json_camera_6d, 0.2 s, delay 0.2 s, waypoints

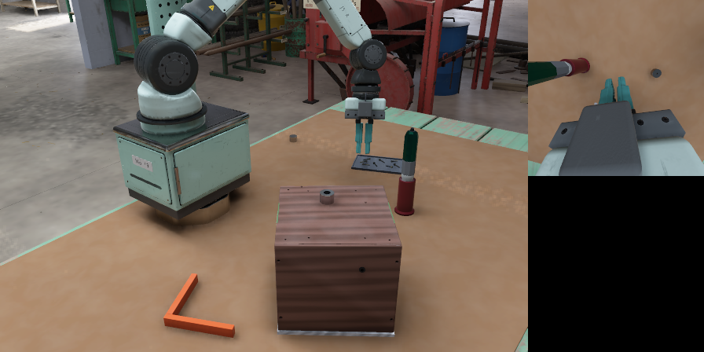R 245 -68 1210, -2 99 15, -98 -5 19, 10. Camera 634, -4 -89 -45
{"arm": {"position": [0.245, -0.068, 1.210], "rotation": [-0.196, 0.143, -0.970, -0.980, -0.048, 0.191], "gripper": 0.010}}

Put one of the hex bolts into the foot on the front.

{"arm": {"position": [0.278, -0.076, 1.299], "rotation": [-0.034, -0.123, -0.992, -0.999, 0.038, 0.029], "gripper": 0.010}}
